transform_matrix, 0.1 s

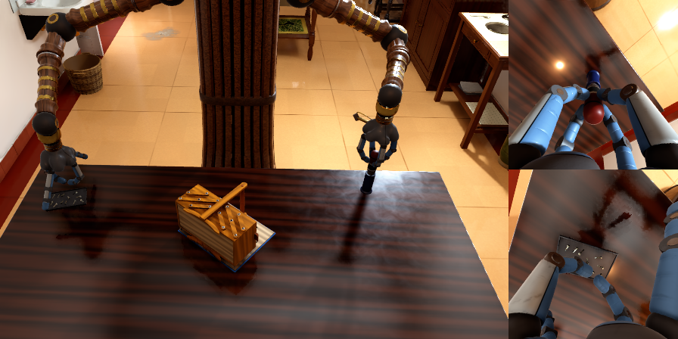R 502 -650 828, 0 0 -100, 21 98 0, 9, tips 0 -15 163, 146 0 158, 0 14 162, -145 0 158. L 455 537 928, 0 1 -100, -100 -3 0, 28, tips 0 23 178, 22 0 177, 0 -25 178, -26 0 178. Base. Camera 1720 48 1982, -75 2 -66, 1 100 2
right matrix: -0.978 0.207 -0.001 0.502 0.207 0.978 0.000 -0.650 0.001 -0.001 -1.000 0.828; gripper: 0.009; thumb: 0.000 -0.015 0.163; index: 0.146 0.000 0.158; middle: 0.000 0.014 0.162; ring: -0.145 0.000 0.158
left matrix: 0.028 -1.000 -0.001 0.455 -1.000 -0.028 0.008 0.537 -0.008 0.001 -1.000 0.928; gripper: 0.028; thumb: 0.000 0.023 0.178; index: 0.022 0.000 0.177; middle: 0.000 -0.025 0.178; ring: -0.026 0.000 0.178
base: 0.000 0.000 0.000

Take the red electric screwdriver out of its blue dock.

right matrix: -0.978 0.207 -0.001 0.502 0.207 0.978 0.000 -0.650 0.001 0.000 -1.000 0.828; middle: 0.000 0.015 0.163; ring: -0.146 0.000 0.158
left matrix: 0.027 -1.000 -0.001 0.455 -1.000 -0.027 0.005 0.537 -0.005 0.001 -1.000 0.933; gripper: 0.013; thumb: 0.000 -0.005 0.160; index: -0.015 0.000 0.150; middle: 0.000 0.018 0.148; ring: 0.016 0.000 0.149
